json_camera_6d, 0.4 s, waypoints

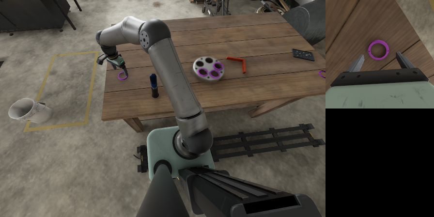R -294 -262 755, 1 40 92, -85 -49 22, 95. Base. Camera 632, 0 -40 -91
{"arm": {"position": [-0.294, -0.262, 0.755], "rotation": [-0.533, 0.778, -0.334, -0.846, -0.487, 0.216], "gripper": 0.095}, "base": [0.000, 0.000, 0.000]}

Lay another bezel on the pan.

{"arm": {"position": [-0.291, -0.242, 0.786], "rotation": [-0.589, 0.743, -0.318, -0.808, -0.538, 0.239], "gripper": 0.087}, "base": [0.000, 0.000, 0.000]}
